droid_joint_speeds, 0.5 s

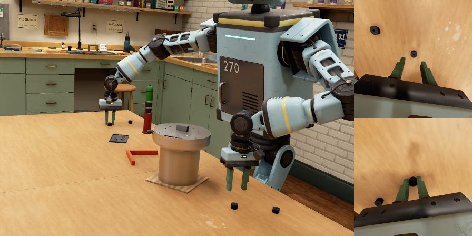R joints 76 71 -117 53 -61 47 -102, 327 -687 16, 0 0 -100, 97 -25 -1, 21. L joints 65 66 -89 118 -118 71 -48, 322 318 73, 0 0 -100, 96 -26 -1, 40. Torso joints 509. Base. Camera 1149 1226 572, -53 -82 -24, -85 52 8

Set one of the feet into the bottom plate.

[0.17, 0.13, -0.01, 0.23, -0.18, 0.08, 0.12, 1.00, 0.00, 0.00, 0.00, 0.00, 0.00, 0.00, 0.00, 0.63, 0.000, 0.000, 0.000, 0.000]
